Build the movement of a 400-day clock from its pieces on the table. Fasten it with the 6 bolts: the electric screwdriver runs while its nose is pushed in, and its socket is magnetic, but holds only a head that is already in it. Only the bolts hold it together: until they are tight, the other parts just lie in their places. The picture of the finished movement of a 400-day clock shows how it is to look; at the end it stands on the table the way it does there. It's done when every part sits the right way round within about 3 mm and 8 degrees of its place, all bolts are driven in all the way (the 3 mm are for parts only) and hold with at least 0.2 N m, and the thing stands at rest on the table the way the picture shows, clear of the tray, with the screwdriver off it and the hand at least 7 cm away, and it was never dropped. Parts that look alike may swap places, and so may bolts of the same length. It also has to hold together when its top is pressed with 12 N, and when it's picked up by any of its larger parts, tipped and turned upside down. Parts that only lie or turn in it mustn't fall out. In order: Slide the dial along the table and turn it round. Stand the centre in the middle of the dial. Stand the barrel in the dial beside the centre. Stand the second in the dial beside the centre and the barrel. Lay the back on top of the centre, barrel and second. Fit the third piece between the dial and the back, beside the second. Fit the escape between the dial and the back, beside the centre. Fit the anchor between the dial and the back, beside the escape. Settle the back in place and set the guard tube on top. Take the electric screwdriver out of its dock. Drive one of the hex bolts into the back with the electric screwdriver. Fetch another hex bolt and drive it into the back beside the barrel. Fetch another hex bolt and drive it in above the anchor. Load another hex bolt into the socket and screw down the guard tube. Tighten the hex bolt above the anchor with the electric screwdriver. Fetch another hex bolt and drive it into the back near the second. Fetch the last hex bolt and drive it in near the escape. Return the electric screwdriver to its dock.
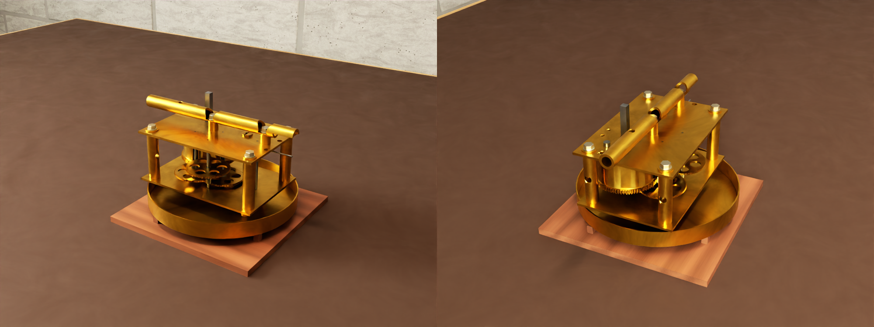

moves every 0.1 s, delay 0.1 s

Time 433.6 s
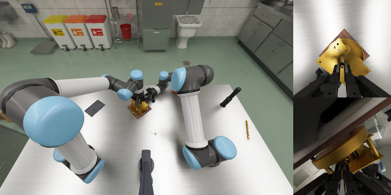C553 R489699389423500436554446435001 L488690378501600500401501510009

R503499498508500508500
R503499498508500507500
R502500498506500504500
hold
hold
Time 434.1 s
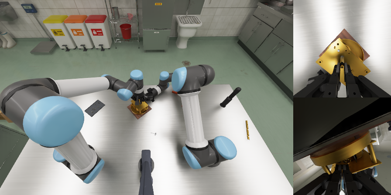C553 R490698388423499436559461429001 L488690378501600500401501510009

hold
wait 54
R501500500501500501500
R501500499504500504500
R502500498506500507500
R503500497508500508500
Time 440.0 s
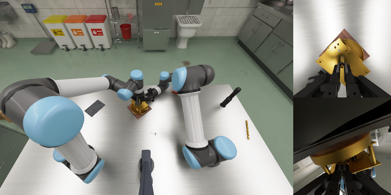C553 R490698387423498437560465428001 L488690378501600500401501510009

R502500497508499507500
R502500497508499506500
R502501497509500506500
R502501497509500506500
R502501498507499505500
